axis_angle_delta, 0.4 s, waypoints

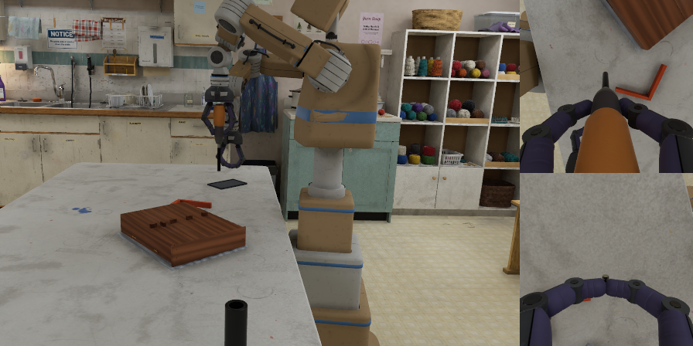R 356 -101 133, -2 -7 -100, -96 30 0, 0, tips 0 -8 130, 0 5 130. L 367 75 297, 1 -3 -100, 99 17 0, 23, tips 0 19 145, 0 -20 145. Base. Camera 63 1544 506, 11 -97 -23, -99 -12 3

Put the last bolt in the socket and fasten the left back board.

right position: 0.0 1.3 0.0; rotation: -0.01 -0.01 -1.00 18.7; thumb: 0.0 0.2 -0.1; index: 0.0 -0.5 -0.4
left position: 0.0 0.0 0.0; rotation: 0.98 0.04 -0.21 0.7; gripper: 0.8; thumb: 0.0 -2.8 -1.4; index: 0.0 4.0 -2.3
base: 0.0 0.0 0.0
